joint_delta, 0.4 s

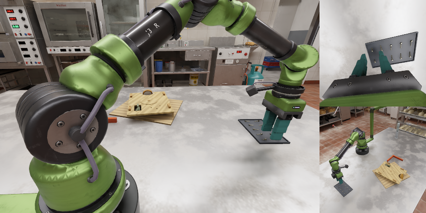R joints 45 55 -38 74 14 74 -13, 205 -486 38, 0 0 -100, 100 -8 0, 36. Camera -174 -122 314, 90 -2 -43, -3 -100 -1

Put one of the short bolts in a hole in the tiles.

R501506503501506491501497
